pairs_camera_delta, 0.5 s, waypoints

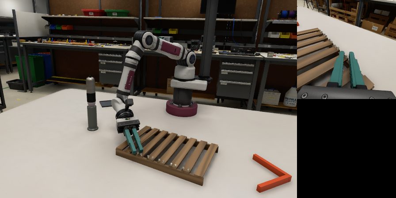R -38 168 721, 33 61 -72, -93 10 -35, 12. Camera 428, 3 -95 -31

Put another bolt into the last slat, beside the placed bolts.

position x=-8 y=-20 z=+8 rotation rx=+0.7 ry=+0.4 rz=+2.4
